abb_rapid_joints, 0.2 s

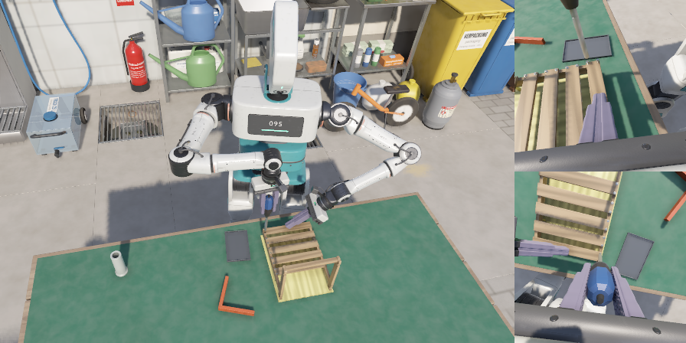R joints 88 16 -88 115 -91 92 79, 329 -7 217, 1 0 -100, 34 -94 0, 34. L joints 38 69 -85 129 -115 25 -25, 288 90 72, 14 -71 -69, -98 -20 0, 0. Torso joints 407. Base. Camera 1306 -53 1395, -71 0 -71, -5 100 4
T_ROB_R: MoveAbsJ [88.4,16.0,-87.8,115.0,-91.2,92.3,79.0], vmax, fine, tool0;
T_ROB_R: g_MoveTo 34.0;
T_ROB_L: MoveAbsJ [37.6,68.6,-84.8,128.7,-114.7,24.8,-25.2], vmax, fine, tool0;
T_ROB_L: g_MoveTo 0.0;
Set_torso [407.2];
Set_base [0.0,0.0,0.0];

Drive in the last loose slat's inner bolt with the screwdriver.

T_ROB_R: MoveAbsJ [88.5,15.9,-87.7,115.0,-91.1,92.4,79.0], vmax, fine, tool0;
T_ROB_R: g_MoveTo 0.0;
T_ROB_L: MoveAbsJ [37.5,68.2,-84.9,128.2,-115.1,25.3,-24.9], vmax, fine, tool0;
Set_base [-0.1,0.0,0.0];
